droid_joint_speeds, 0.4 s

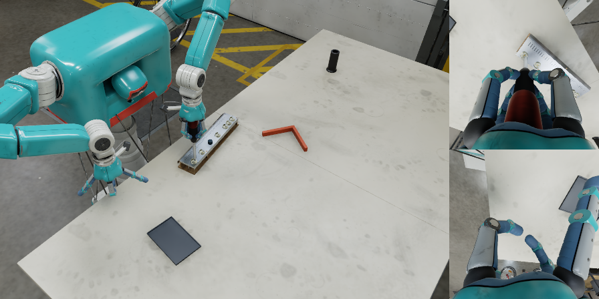R joints 93 82 -95 134 -87 70 -75, 340 -290 139, 0 0 -100, 81 -59 -1, 10, tips 0 -12 111, 97 0 108, 0 12 111, -93 0 111. L joints 128 28 -115 105 -55 48 -102, 383 20 169, 2 -3 -100, -100 0 -2, 22, tips 0 19 121, 18 0 122, 0 -17 122, -18 0 121. Torso joints 392. Base. Camera 1098 -713 1091, -45 56 -70, 78 63 0

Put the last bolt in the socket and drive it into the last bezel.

[0.00, 0.00, 0.00, 0.00, 0.00, 0.00, 0.00, 0.92, 0.000, 0.000, 0.000, 0.000, 0.000, 0.000, 0.000, 0.000, 0.000, 0.000, 0.000, 0.000, -0.02, -0.01, -0.02, 0.01, -0.02, -0.03, 0.01, 0.94, 0.000, 0.000, 0.000, 0.000, 0.000, 0.000, 0.000, 0.000, 0.000, 0.000, 0.000, 0.000, 0.000, 0.000, 0.000, 0.000]
